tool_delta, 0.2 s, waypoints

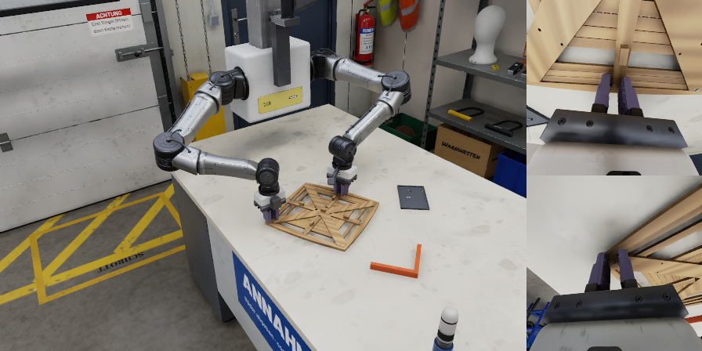R -28 869 1203, 0 100 0, 86 0 51, 17. L 232 869 1343, 0 100 0, -77 0 64, 17. Base. Camera 896, -3 51 86, 100 6 0

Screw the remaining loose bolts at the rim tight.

R500500500500500395500 L500500500500500395500 B500500500
